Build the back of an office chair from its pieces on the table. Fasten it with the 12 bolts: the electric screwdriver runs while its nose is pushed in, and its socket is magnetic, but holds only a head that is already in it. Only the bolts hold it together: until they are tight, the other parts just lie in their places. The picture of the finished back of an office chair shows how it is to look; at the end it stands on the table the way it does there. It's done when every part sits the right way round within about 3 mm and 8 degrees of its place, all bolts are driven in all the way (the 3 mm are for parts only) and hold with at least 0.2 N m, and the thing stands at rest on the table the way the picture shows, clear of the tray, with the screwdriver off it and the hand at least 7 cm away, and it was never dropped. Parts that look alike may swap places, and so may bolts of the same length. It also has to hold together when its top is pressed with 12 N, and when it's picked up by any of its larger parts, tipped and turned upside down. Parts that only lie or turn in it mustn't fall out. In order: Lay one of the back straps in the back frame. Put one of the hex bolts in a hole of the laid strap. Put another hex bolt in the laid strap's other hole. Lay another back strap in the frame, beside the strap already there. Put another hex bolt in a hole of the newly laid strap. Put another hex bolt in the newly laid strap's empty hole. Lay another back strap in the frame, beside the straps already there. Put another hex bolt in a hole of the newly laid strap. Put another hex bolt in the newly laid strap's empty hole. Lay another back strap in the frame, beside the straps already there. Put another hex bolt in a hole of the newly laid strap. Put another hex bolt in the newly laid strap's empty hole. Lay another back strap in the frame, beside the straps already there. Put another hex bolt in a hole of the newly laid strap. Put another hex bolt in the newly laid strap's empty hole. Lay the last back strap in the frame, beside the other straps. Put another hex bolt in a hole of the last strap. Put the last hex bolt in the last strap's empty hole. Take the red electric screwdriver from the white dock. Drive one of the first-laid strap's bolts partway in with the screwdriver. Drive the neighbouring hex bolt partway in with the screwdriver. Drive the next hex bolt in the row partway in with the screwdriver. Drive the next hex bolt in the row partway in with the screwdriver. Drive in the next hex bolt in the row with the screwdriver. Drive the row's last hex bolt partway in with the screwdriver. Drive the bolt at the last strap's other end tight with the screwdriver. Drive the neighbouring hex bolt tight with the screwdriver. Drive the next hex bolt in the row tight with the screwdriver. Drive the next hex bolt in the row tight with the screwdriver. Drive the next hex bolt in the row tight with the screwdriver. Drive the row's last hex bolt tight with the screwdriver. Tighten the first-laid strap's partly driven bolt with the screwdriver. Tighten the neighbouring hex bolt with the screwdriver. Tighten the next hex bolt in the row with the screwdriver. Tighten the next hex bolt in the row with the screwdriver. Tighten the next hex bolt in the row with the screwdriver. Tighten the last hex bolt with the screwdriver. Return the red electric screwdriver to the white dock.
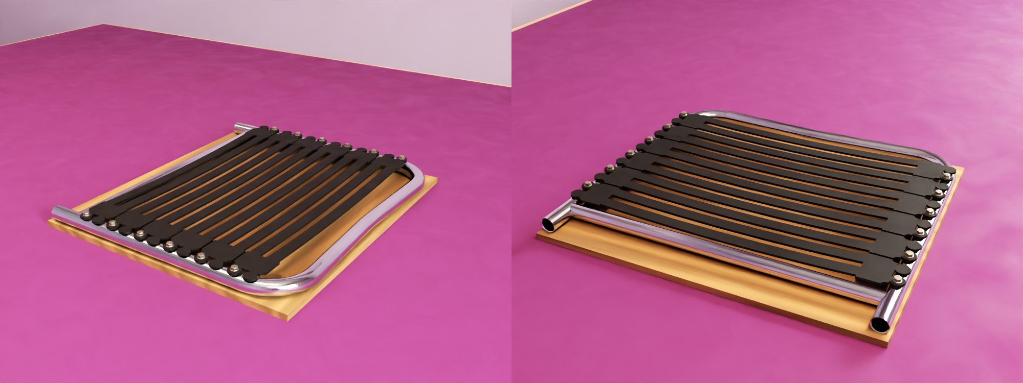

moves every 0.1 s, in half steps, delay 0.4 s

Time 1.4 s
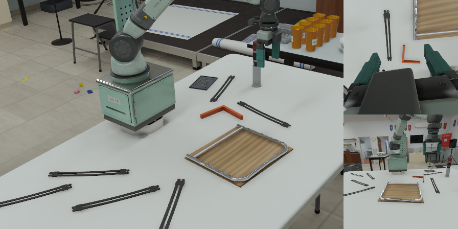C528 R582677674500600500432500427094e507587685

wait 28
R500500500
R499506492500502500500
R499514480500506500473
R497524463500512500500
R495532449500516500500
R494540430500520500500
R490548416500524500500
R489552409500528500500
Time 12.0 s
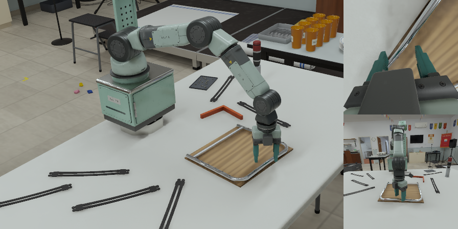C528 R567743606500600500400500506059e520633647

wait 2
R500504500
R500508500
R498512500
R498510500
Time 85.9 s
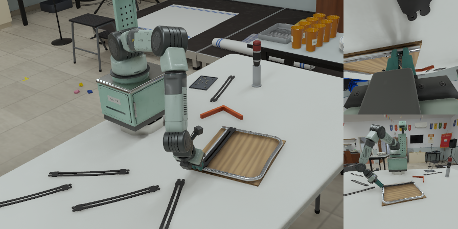C528 R506743605530580552413500550011e489628620

R518482557505484519500e539478538
R511490534e495480505
Re455486475
R500500500e438488465
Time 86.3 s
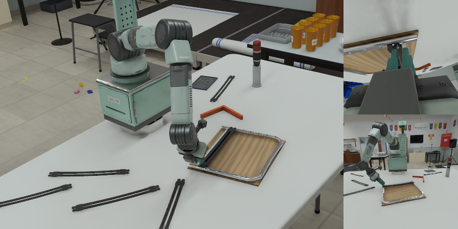C528 R508739611521582554411493545011e493624624

Re438494465
Re440498467
Re440502469
Re439506471
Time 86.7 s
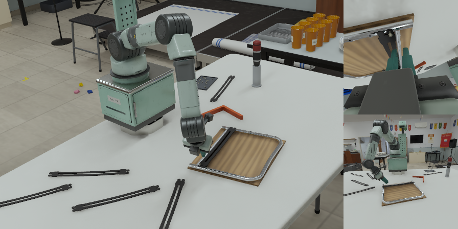C528 R510738617512582556409486540011e490620624

Re441510473
Re441514473
Re441518475
R502498502500498502504e447520478
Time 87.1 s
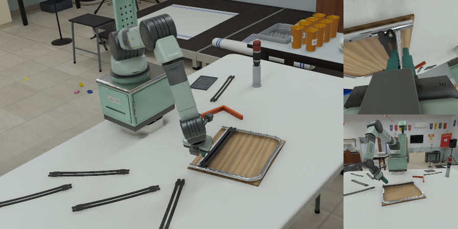C528 R510738617512582556409486540011e477620618

R510496532500490512500
R522492570501480522500e561484523
R529488595498474530500
R526490599495472532500
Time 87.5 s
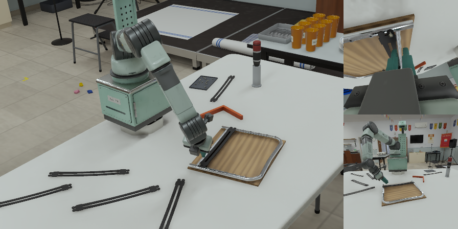C528 R510738617512582556409486539011e465623612

R525492594492474529500
R525494596488474529500
R521496596484474526503e596484576
R520498600482472524500
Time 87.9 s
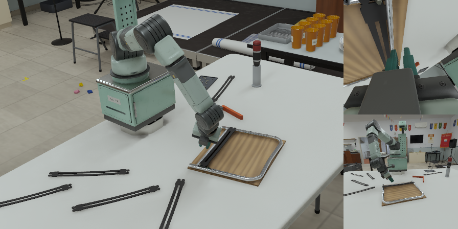C528 R515736634486583555408469524015e482619620

R519500596479474521500
R520500598477474519494
R519500596476474515500
R517498593474474512500
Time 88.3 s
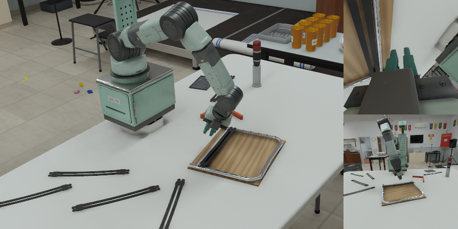C528 R519735652464583543412455513018e498616632

R515498591473474508500e554496619
R514498589473474506500
R513498593471472502500
R511500591472472498500
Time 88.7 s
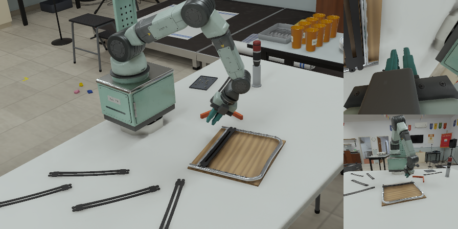C528 R523735672447583520416446505012e516614654

R509500592472474496500
R509502592475474492500
R508500596475472488500e494504624
R508498598476472486500
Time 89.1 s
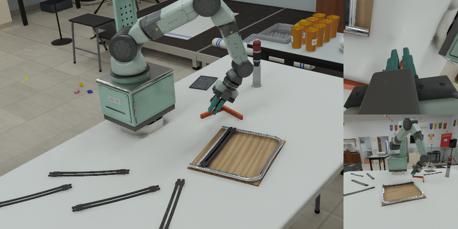C528 R526734692444582491418443500012e526613680

R508498600476474482500
R506498600479474481500
R504502602483472477500
R502506599485472476500
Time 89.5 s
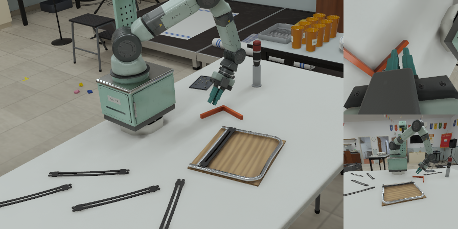C528 R528735711453581466415448494012e527613708

R501506603488470474500
R501504603490470472500e442516595
R499506603494472471500
R497510607496470469500
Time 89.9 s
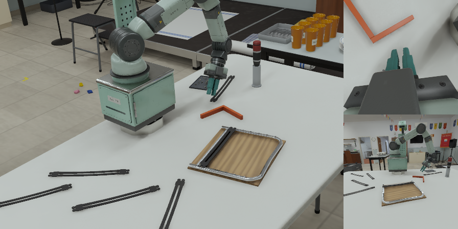C528 R529735735477580445410462481012e517616739

R496512600500470470500
R494516600504470470500
R494520586506474475500
R494522570505480480500
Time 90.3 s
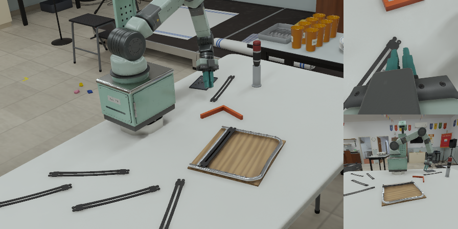C528 R529736757506579439409479464012e504619758

R496522544504488488500
R497518524503492492500
R499514510
R501510504
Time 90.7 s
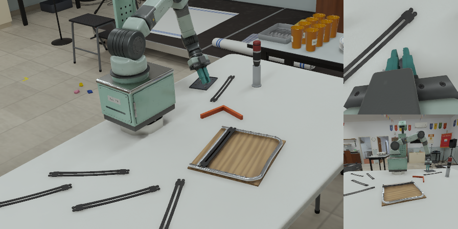C528 R528740775532577444415496447012e491625771

hold
hold
hold
hold
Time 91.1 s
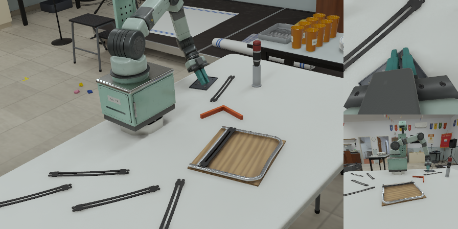C528 R528743779536576446417500444012e488628773

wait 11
R500504500
R500512500
R502518500
R502514500
hold
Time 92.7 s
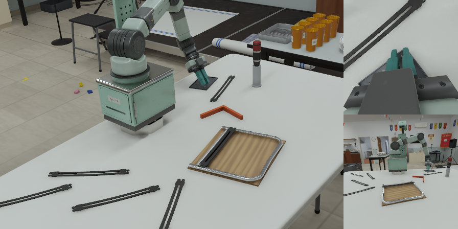C528 R528743779536576447417500444012e489628773

R500502500
hold
hold
hold
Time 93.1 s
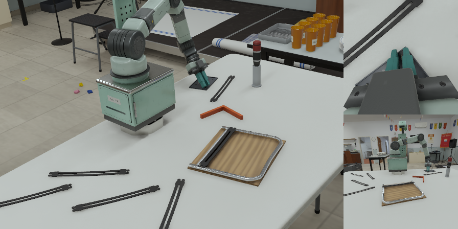C528 R528746779536576447417500444012e489630774

hold
hold
R500500502
R500502502
hold
R500502500
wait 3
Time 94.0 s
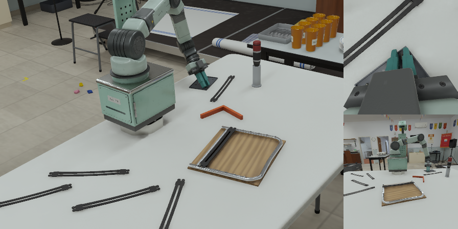C528 R528747779536576447417500444012e489631774

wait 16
R502500500
hold
R502500498
R500500498
hold
hold
hold
hold
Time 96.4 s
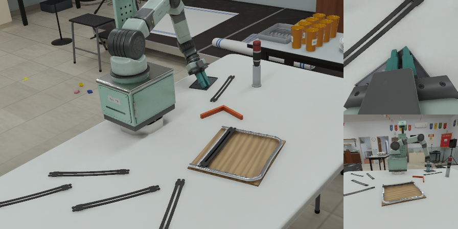C528 R528747779536576447417500444012e489631774

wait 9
R500500500500500500495
hold
hold
R500500500500500500497
hold
hold
hold
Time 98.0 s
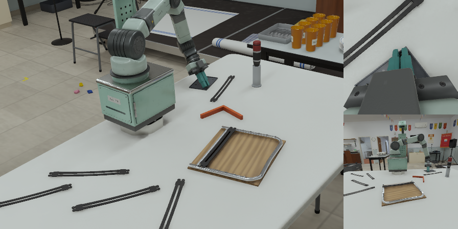C528 R528747779536576447417500444006e489631774

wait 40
R500496500
R500490498
R505482491497496504500
R515474480494492511500
R525468465489488519500
R536464449486482526500
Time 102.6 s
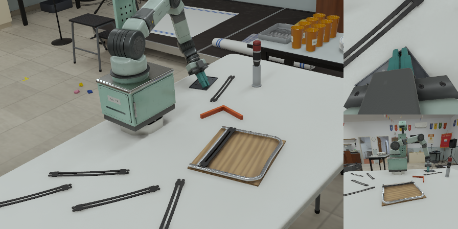C528 R528746779536576447417500444006e489630774

R541468437485474534500
R547474426482470542500
R546482420481468546500
R546488416483468546500
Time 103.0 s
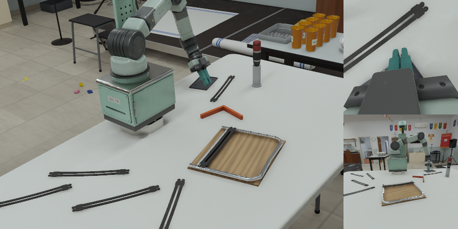C528 R531741775533577445421492440006e492626770

R543494413488468545500
R539496411490468545500
R535498410491468547500
R533498410493468548500
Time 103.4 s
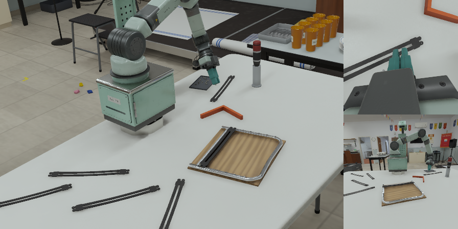C528 R542735758521578441445460427006e507620755

R529498409497466546500
R524496404499466548500
R518498404501466549500
R513504409503466547500e532504416
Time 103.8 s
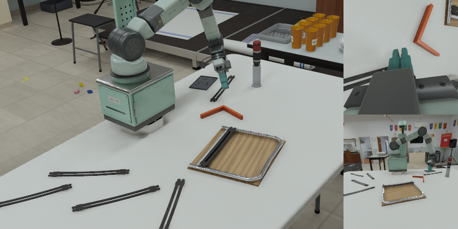C528 R549735741511578439475443422006e516619744

R509504408506466545500
R506504404508466546500
R501502405510466546500
R495504404512466544500
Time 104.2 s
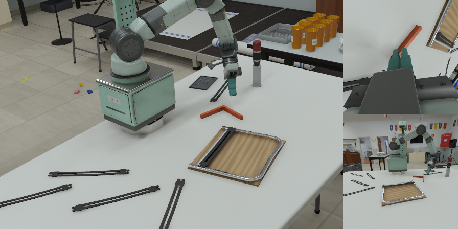C528 R554734719496579439520441422006e526619723

R489506406514466542500
R485510405518464543500
R486516415518466541500
R487520423515472535500
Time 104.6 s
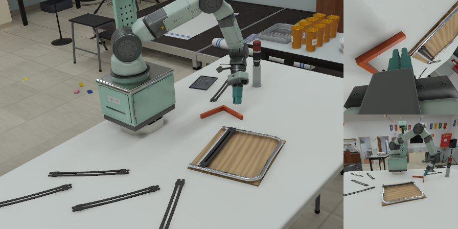C528 R555735702486580441552456427006e529619709

R490520444512478526500e502520442
R492516460510484518500
R495514477505492509500
R499510492
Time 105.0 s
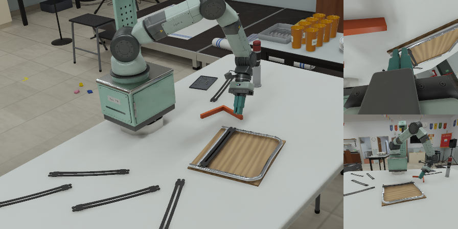C528 R552738680474581447580487442006e531622688

hold
hold
R502500500
hold
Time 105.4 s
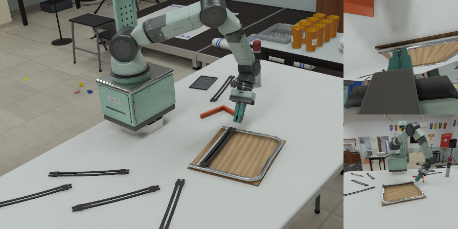C528 R551741673470580449586500449006e531624682

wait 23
R497502495
R490506488
R484510484
R488508486
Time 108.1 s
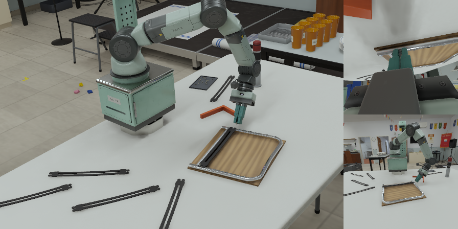C528 R551741673470580448586499449006e531625682

R493504493
hold
hold
hold
